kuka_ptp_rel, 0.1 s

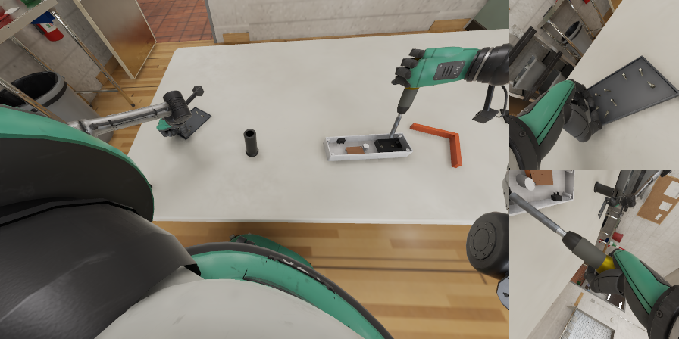R joints 57 15 -11 62 78 -78 -144, 700 -114 198, 80 45 -40, -53 84 -13, 0, tips 35 62 103, 20 36 70, 5 35 70, -9 31 65, -21 30 62. L joints 0 75 -16 110 30 -89 116, 386 505 0, 1 3 -100, -7 -100 -3, 2, tips 17 -35 106, 18 -59 108, 7 -43 74, -10 -40 66, -22 -39 60. Torso joints 228. Base. Head 26 54. Camera 125 32 499, 41 25 -88, 43 -90 -6

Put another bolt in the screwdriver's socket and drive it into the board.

L: PTP_REL {A1 -0.04, A2 -0.06, A3 -0.05, A4 -0.01, A5 -0.08, A6 0.03, A7 0.05}
L: GRIP(1.9)
